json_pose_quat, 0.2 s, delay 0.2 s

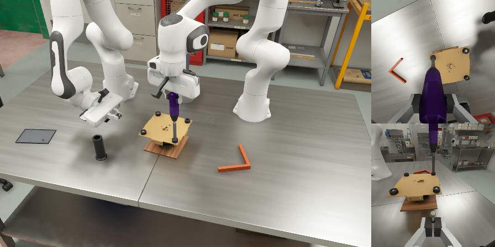R 407 -193 893, 20 96 -19, 98 -20 -1, 3. L 465 71 1062, 0 0 -100, -35 -94 0, 34. Camera 1357 329 1653, -77 -19 -61, -24 97 1
{"right": {"position": [0.407, -0.193, 0.893], "rotation": [0.405, -0.598, -0.486, -0.492], "gripper": 0.003}, "left": {"position": [0.465, 0.071, 1.062], "rotation": [0.001, -0.984, 0.178, 0.001], "gripper": 0.034}}

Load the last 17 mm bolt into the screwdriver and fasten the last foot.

{"right": {"rotation": [0.405, -0.598, -0.486, -0.493], "gripper": 0.000}, "left": {"position": [0.467, 0.071, 1.063], "rotation": [0.001, -0.984, 0.178, -0.001], "gripper": 0.000}}
